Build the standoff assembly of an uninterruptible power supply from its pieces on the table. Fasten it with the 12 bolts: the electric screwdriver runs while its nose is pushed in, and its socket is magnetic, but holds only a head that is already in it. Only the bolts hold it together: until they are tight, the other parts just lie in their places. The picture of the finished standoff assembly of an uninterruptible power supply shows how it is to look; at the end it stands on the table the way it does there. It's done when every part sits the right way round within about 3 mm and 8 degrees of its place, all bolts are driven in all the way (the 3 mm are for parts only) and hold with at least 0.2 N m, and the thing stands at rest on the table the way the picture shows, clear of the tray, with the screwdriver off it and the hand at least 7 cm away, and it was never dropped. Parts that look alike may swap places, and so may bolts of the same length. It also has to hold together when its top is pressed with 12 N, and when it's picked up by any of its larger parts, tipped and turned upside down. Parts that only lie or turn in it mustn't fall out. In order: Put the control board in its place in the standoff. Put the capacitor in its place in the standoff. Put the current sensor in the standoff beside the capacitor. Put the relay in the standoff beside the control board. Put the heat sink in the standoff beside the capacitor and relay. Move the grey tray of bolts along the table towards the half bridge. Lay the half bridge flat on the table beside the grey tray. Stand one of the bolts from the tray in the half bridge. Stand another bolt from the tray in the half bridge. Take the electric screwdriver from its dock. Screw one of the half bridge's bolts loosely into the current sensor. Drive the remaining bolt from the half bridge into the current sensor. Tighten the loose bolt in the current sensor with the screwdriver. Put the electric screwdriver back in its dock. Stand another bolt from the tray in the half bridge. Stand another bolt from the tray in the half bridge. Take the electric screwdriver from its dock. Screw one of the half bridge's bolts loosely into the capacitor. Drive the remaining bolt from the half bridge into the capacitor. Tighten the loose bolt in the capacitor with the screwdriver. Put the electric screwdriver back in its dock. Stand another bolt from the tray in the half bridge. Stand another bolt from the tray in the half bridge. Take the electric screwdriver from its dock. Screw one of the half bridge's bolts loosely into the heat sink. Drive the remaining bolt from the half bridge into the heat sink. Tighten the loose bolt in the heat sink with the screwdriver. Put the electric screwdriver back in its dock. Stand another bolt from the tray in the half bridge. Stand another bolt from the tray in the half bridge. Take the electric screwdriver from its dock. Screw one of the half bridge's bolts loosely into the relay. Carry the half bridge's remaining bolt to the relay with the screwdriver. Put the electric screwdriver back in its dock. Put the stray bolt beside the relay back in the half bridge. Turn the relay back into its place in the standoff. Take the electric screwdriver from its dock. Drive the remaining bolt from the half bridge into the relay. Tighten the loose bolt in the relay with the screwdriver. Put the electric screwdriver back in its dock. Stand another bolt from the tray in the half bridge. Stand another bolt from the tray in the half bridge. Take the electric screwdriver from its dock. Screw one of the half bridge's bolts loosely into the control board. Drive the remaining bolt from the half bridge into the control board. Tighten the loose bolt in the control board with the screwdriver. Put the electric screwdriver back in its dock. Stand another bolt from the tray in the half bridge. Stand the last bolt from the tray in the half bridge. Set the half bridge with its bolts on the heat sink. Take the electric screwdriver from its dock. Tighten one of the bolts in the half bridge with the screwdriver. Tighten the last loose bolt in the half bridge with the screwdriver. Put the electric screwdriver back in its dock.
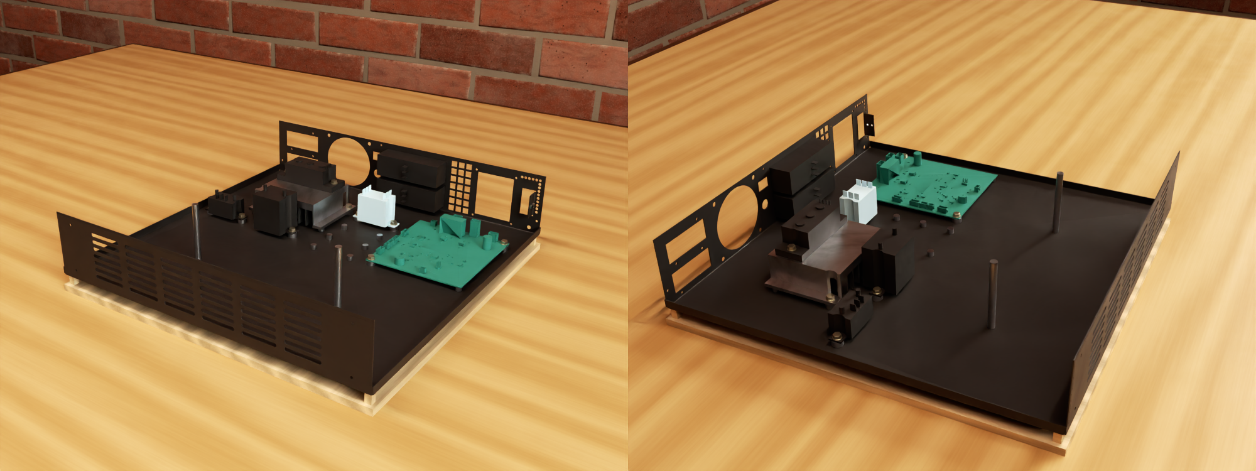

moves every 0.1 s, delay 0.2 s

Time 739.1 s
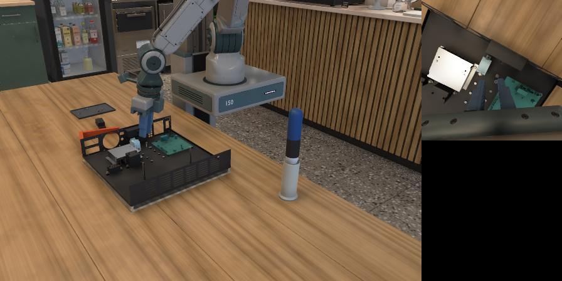C525 R453619510484598507540500592016e522500525

R502505504503529504500
R502506503503526503500
R501510503502518502500
R500512501501508501503
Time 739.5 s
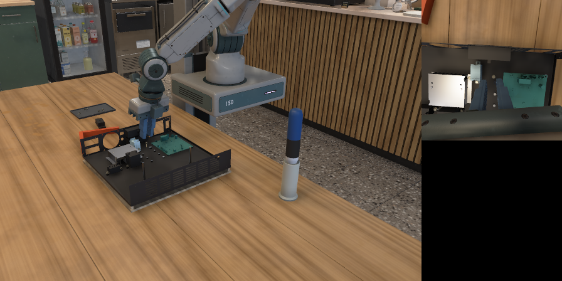C525 R454621511483597517574501567016e531510518

hold
R500503500500500500495
hold
hold
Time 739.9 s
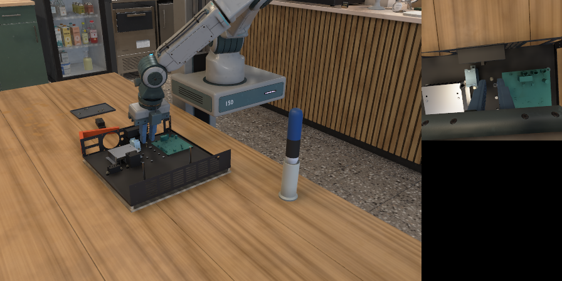C525 R454625511484597521581501558019e532516515

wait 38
R500501500
R500503501500500500503
R499506501
R499508501500500500496
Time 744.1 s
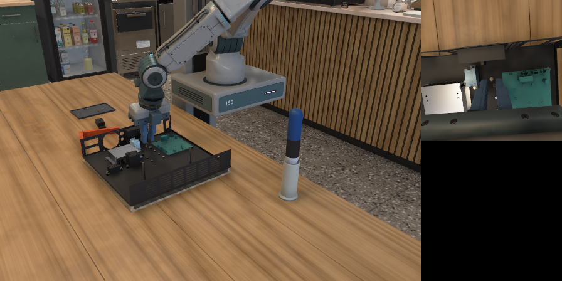C525 R454625511484597521581501558014e532516515

R500508500
R500507500
R500504499
R500502499
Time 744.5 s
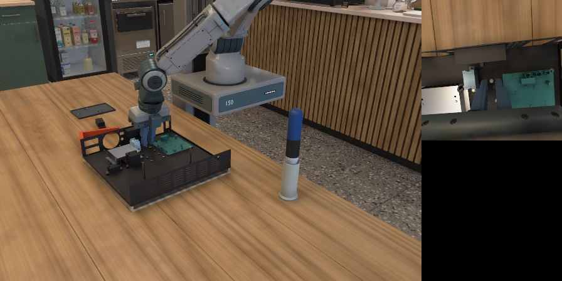C525 R454627511484597521581501558013e531517514

hold
hold
hold
hold
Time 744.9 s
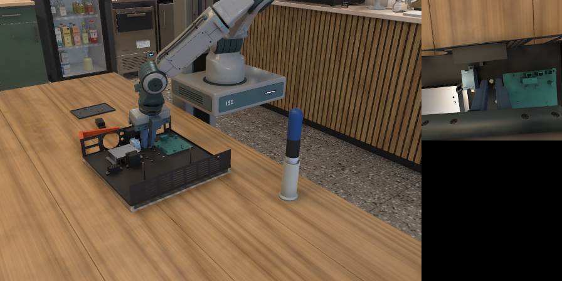C525 R454629511484596521581501558013e531518513

hold
hold
R500500500500500500488
hold
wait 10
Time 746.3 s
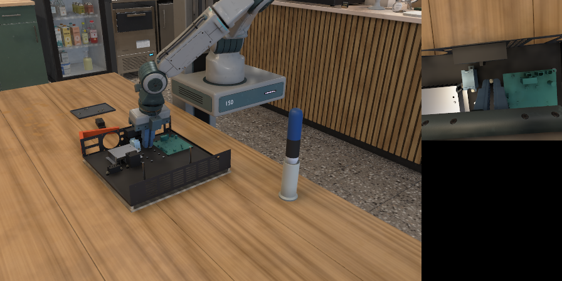C525 R454629511484596521581501558006e531518513

hold
hold
hold
hold
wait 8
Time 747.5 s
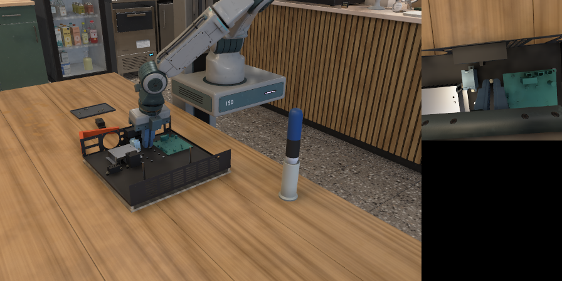C525 R454629511484596521581501558006e531518513

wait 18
R500497500
R500492500
R499483501e506493505
R498474503
R494466508500501500500
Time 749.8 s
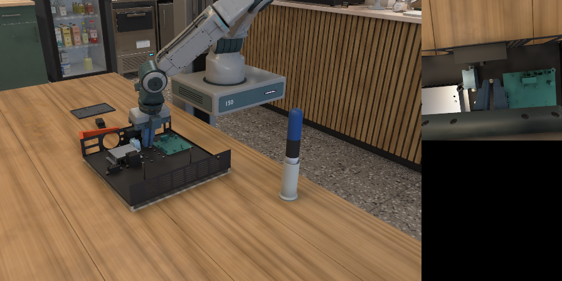C525 R454627511484597521581501558006e531517514

R487460513
R481458519500502500500
R477460523500503500500
R472468527500503501500
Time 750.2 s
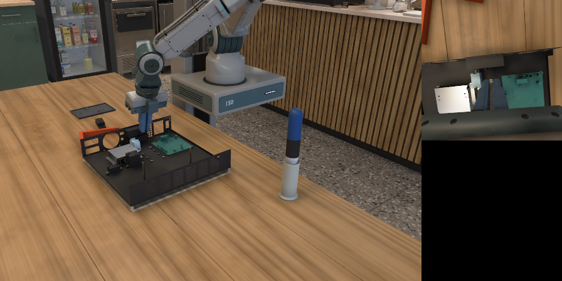C525 R451614514484597520582501557006e532510518

R468477531500503501500
R465487535500504501500
R463494537500504501500e468497500
R463501538500504501500
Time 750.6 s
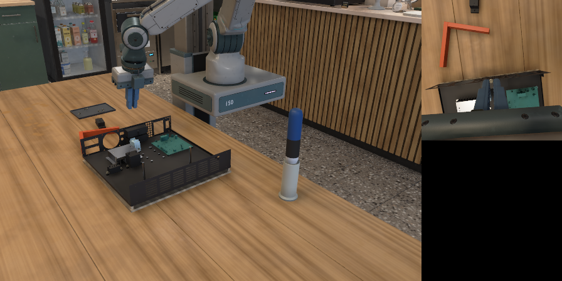C525 R442602523484597520584502555006e526502523

R463506537500504501500
R465514535500504501500
R468522531500503501500
R471533527500502501500
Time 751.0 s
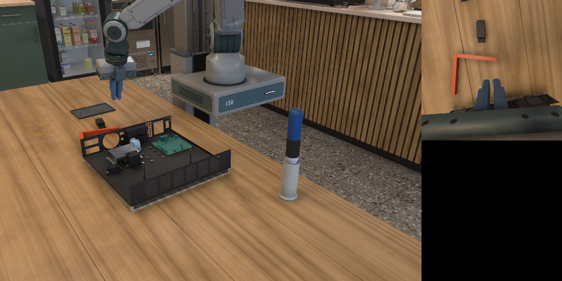C525 R425601540484596521587503549006e511502523

R475541524499502501500
R480544519499502501500
R485541515500502501500
R491532509500501501500
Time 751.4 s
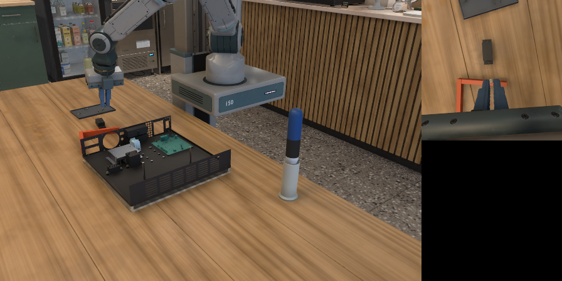C525 R413613551485596522589504546006e492507522

R496521504
R499510501
hold
hold
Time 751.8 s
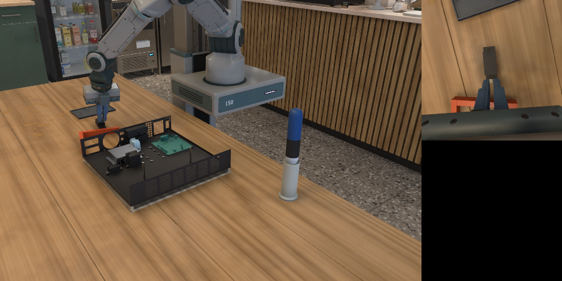C525 R408627556484596522590505544006e482514522

hold
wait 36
R500501500
R500504500501499498500
R499507500502499495500
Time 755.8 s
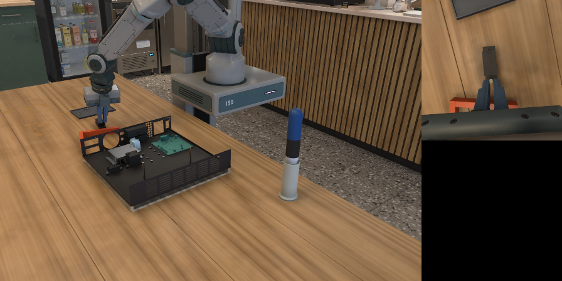C525 R409628556484596522590505544006e481514522

R499508500503499495500e495516493
R499507500502499496500
R501505500
R500503500
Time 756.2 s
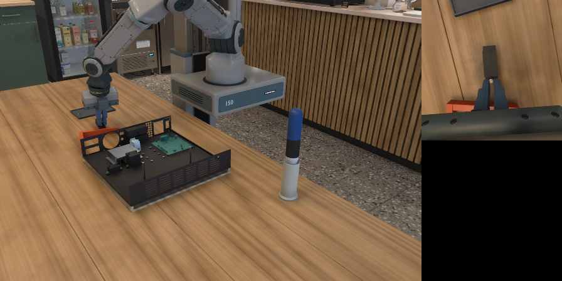C525 R408630556489596524589499545006e480518520

R500502500
hold
hold
hold
hold
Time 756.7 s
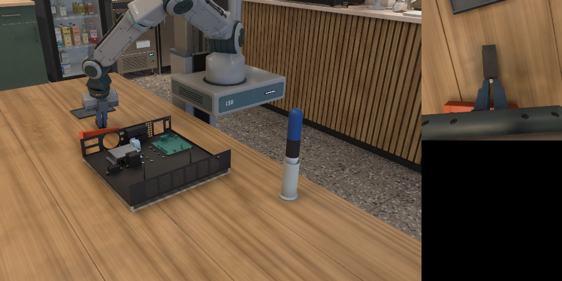C525 R408631556490596525589498546006e479520520

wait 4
R500500500
R500499500
R500498501
R499497501
hold
hold
R500501500
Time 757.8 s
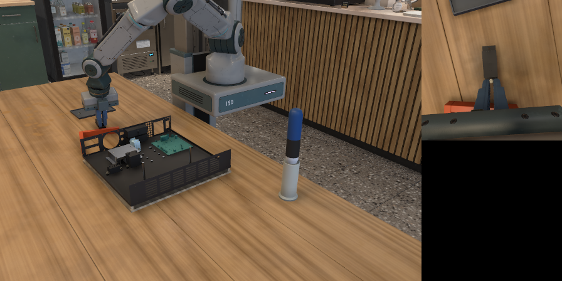C525 R408631556490596525589498546006e479519520

R500502500
R500503500
R501502500
hold
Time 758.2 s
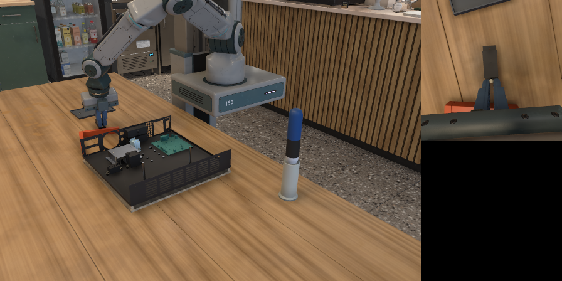C525 R408631556490596525589498546006e479519520

R501501500
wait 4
R500500500
hold
R500499500
R500497501
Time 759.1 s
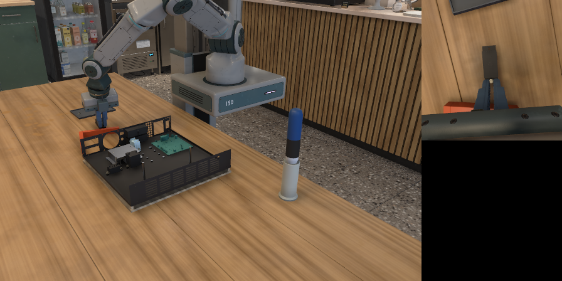C525 R408631556490596525589498546006e479520520

hold
R499498501
hold
R499500500
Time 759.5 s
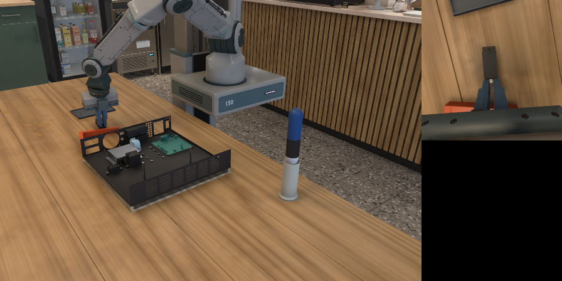C525 R408631556490596524589498546006e479519520

R500502500
R500503500
hold
R500501500
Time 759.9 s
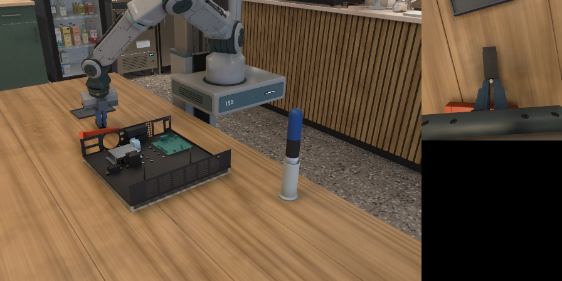C525 R408631556490596525589498546006e478519520

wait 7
R500500500
R500499500
R500497500
R500497500
R500498499
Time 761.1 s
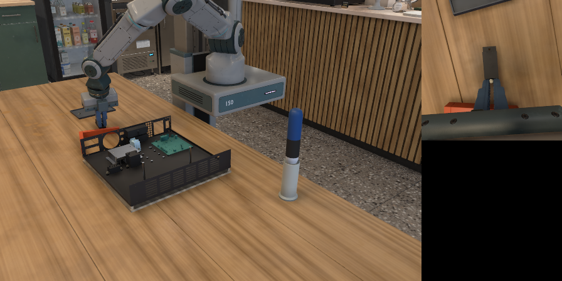C525 R408631556490596525589498546006e478520520

hold
R501500499
R501502499
R501503499
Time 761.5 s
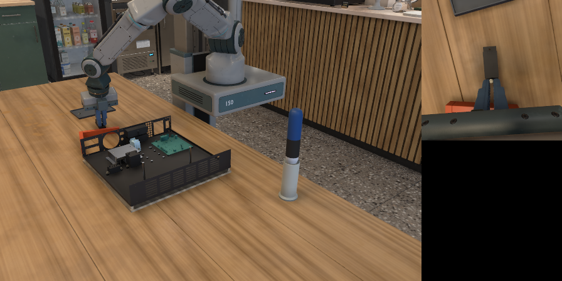C525 R408630556490596525589498546006e479519520

R500503500
hold
hold
R500501500
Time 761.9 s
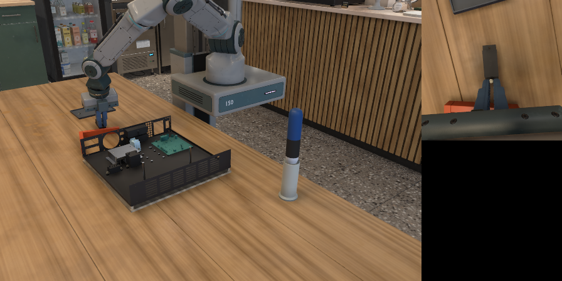C525 R408631556490596525589498546006e479520520

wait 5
R500500500
R500499500
R500498500
R500497501
R500498502
hold
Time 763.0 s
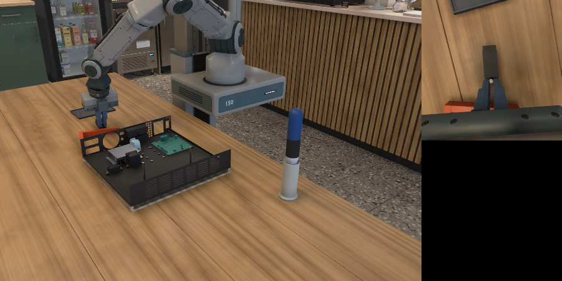C525 R408631556490596525589498546006e479519520

R500502501
R500503500
R500503500
hold
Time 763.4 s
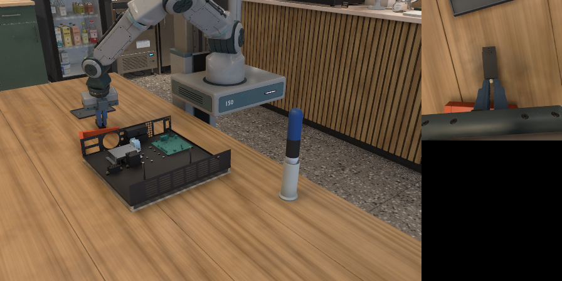C525 R408631556490596524589498546006e479519520

R500502500
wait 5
R500501500
hold
R500500500
R500498500
R500497499
hold
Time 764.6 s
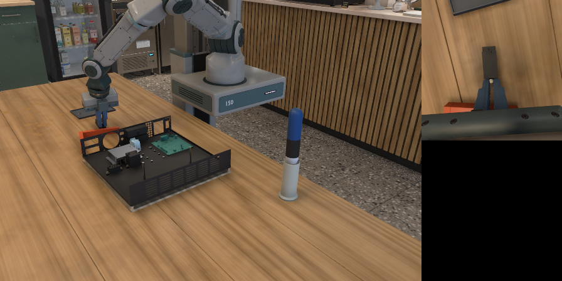C525 R408631556490596525589498546006e478520520

hold
R499500499
R499501500
R500502500
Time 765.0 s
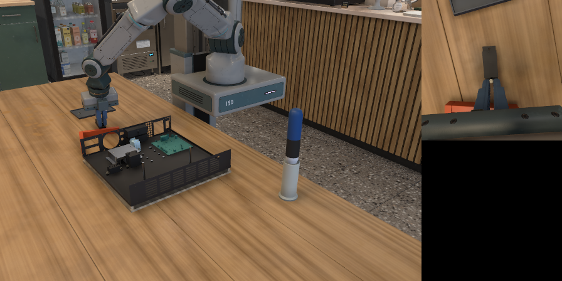C525 R408631556490596525589498546006e479519520

R500503501
R500502500
hold
hold
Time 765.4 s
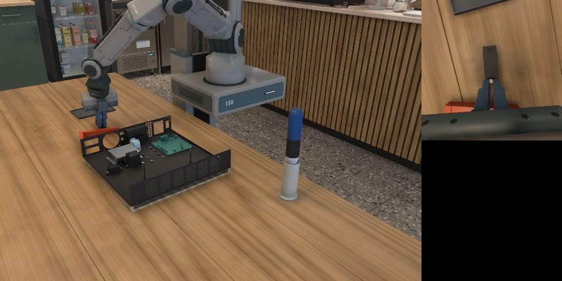C525 R408631556490596525589498546006e478520520

R499501500
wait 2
R500501500
R500500500
hold
R500498500
R500497500
R501497500
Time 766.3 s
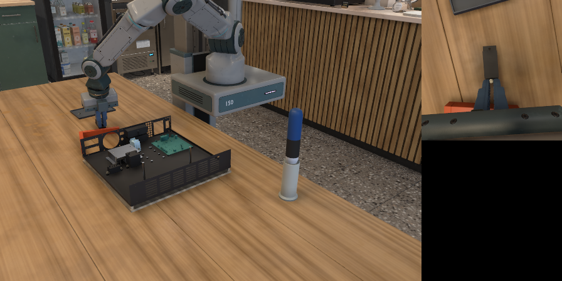C525 R408631556490596525589498546006e478520520

R502498501
hold
R500501500
R500502499
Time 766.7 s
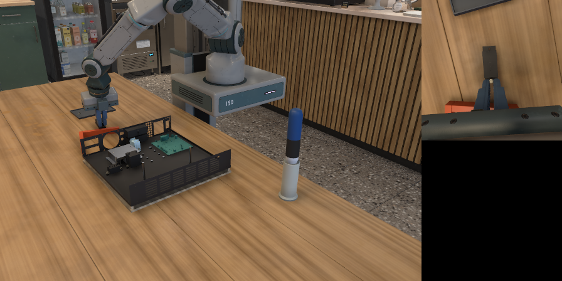C525 R408631556490596524589498546006e479519520

R500503500
R500502500
R500502500
hold
